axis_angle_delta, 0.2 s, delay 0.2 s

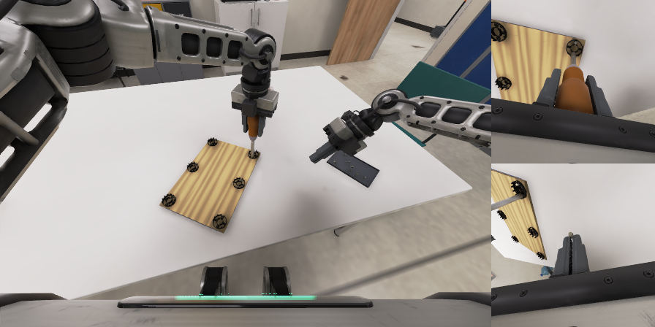R 436 -213 83, -8 59 -80, -5 -81 -59, 2. L 500 -24 139, -1 0 -100, -40 -92 0, 37. Base. Head 0 52. Camera 114 0 467, 62 0 -79, 0 -100 0

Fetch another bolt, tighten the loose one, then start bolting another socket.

right position: -1.5 5.2 0.2; rotation: 0.28 -0.54 0.80 44.1; gripper: 0.0
left position: 0.0 0.0 -0.5; rotation: 0.24 0.52 -0.82 0.1; gripper: 2.7
head: 0.1 -0.1
